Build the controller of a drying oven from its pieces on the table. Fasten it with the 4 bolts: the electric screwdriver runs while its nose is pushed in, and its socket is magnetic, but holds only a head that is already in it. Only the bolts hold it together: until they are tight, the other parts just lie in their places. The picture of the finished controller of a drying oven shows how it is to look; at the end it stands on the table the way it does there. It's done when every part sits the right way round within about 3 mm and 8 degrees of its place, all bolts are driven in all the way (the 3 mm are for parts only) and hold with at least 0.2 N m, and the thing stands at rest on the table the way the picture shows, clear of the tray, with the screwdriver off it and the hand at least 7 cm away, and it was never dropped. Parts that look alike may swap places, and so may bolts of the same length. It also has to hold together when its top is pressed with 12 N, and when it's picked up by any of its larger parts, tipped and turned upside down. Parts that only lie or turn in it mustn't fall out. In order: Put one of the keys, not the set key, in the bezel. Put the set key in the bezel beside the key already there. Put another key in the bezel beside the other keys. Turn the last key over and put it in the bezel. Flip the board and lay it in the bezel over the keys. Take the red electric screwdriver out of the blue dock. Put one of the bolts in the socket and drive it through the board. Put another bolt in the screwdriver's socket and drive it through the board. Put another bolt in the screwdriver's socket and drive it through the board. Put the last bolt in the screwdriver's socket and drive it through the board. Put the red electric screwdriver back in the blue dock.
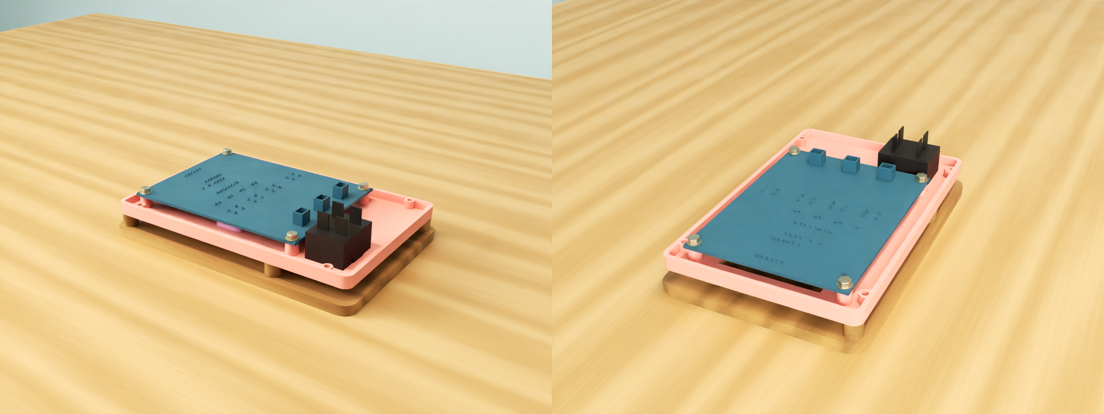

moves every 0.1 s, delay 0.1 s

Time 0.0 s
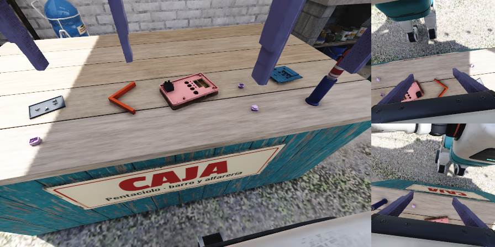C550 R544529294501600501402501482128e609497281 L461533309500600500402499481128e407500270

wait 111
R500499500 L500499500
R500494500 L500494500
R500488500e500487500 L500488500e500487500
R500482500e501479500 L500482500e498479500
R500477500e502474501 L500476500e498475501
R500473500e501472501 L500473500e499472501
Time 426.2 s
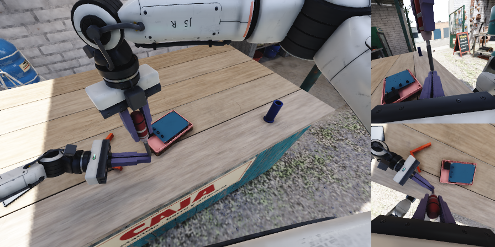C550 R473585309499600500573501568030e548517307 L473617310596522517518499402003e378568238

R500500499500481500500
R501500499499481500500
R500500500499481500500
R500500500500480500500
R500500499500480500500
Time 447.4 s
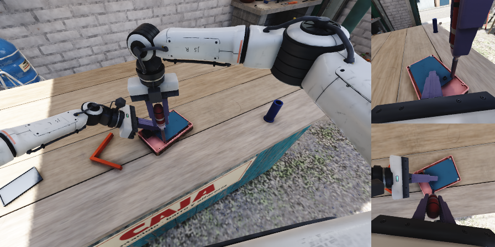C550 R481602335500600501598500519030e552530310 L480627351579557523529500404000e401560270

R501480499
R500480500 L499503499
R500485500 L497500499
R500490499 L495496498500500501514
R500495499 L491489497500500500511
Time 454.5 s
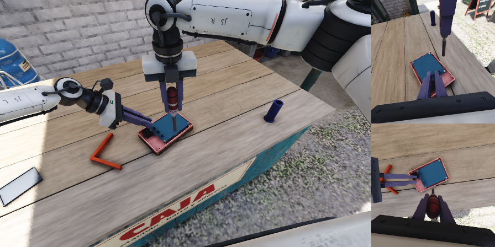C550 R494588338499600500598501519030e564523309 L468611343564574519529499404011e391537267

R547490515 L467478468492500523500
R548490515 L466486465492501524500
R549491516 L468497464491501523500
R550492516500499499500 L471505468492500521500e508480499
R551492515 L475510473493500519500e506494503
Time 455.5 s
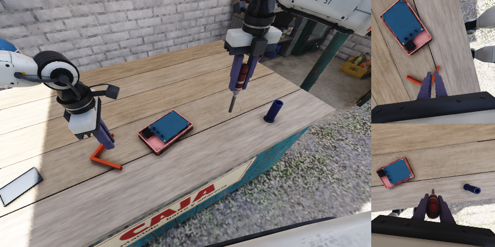C550 R548579354499600500598501520030e599523299 L441608317502600500530500405011e394511265

R547496513
R548497514
R549497516 L500500500
R548497517
R546498517
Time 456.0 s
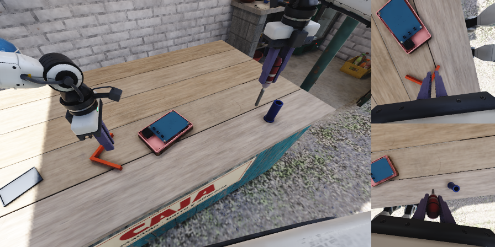C550 R575578361499600499598501519030e607524294 L441609317500600499530499404011e395511266

R544501515501499499500
R540503512
R533502509
R523501507
R514501506
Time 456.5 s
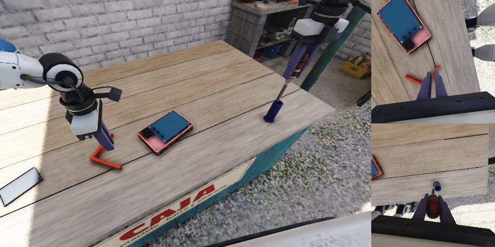C550 R598578368499600500598501520030e607524295 L441609317500600499530499404011e394511266

R508501504
hold
L500500500
hold
hold
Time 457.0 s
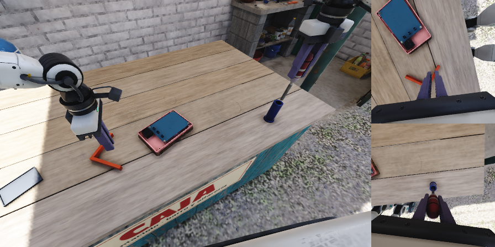C550 R602579370500600500598500520030e605525296 L441609317500600499530499404011e395511266

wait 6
R500500500
R500502500
R499506500
R499511500
R500515501
R501518501
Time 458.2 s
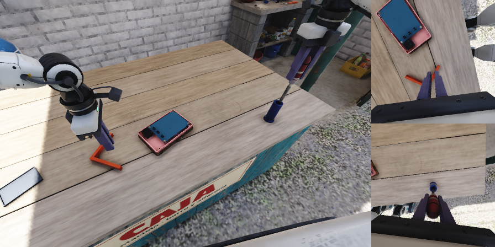C550 R602582370500600500598500520030e606526296 L441609317500600499530499404011e395511266

R501523500
R500528499
R499531499
R499532501
R500529502
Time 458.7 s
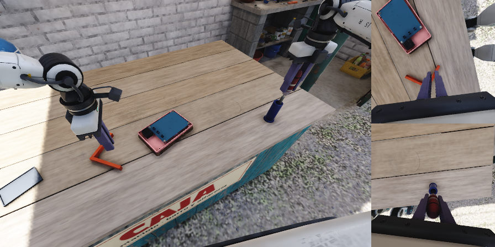C550 R602596370500600500598500520030e607532295 L441609317500600499530499404011e395511266

R500524501
R500517500
R500511500
R500506500
R500504498
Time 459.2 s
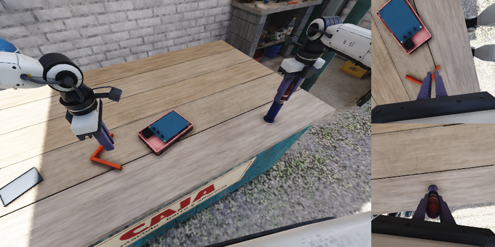C550 R602608371500600500598500520030e607537295 L441609317500600499530499404011e395511266

hold
hold
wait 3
R500502498499500500526
hold
hold
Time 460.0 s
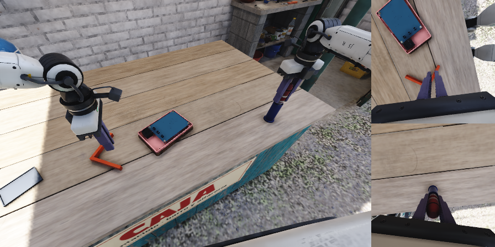C550 R602609371500600501598500521030e607537295 L441609317500600499530499404011e395511266

hold
R500500499499500500500
hold
R500500500
hold
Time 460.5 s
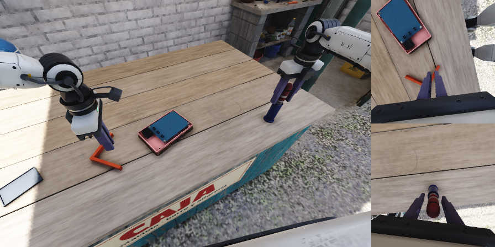C550 R602609370500600500598500521056e607537296 L441609317500600499530499404011e395511266

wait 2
R500497500
R499492500
R499484500
R500476499
R500469499e502484499
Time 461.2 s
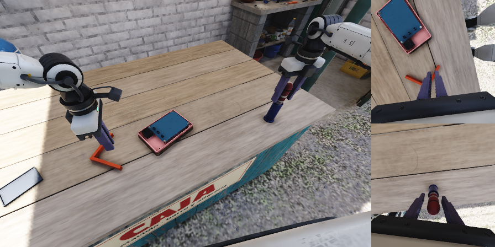C550 R602606370500600500598500521056e607536296 L441609317500600499530499404011e395511266

R501466499 Le498503500
R501466500e497484501
R500468500
R499470501
R500481499
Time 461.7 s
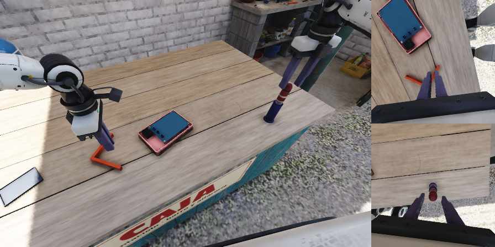C550 R602588370499600500598501520056e607528295 L441610317500600499530499404011e394512266

R500489500
R500496500
R500499500
hold
hold
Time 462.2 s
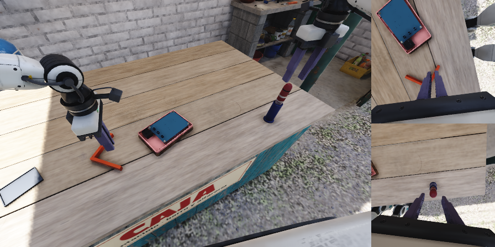C550 R602583370500600500598501521056e605526296 L441610317500600499530499404011e394512266

hold
hold
hold
hold
hold
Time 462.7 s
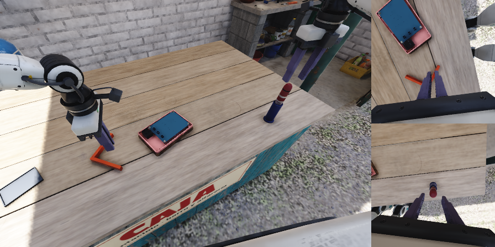C550 R602583370500600500598500520056e605526296 L441610317500600499530499404011e394512266

hold
hold
hold
hold
hold
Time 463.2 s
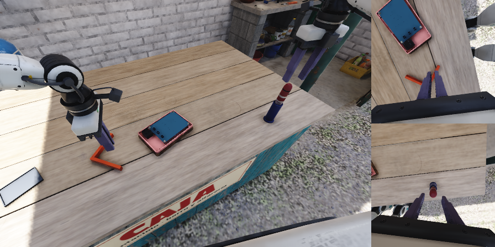C550 R602583370500600500598500520056e605526296 L441610317500600499530499404011e394512266

done
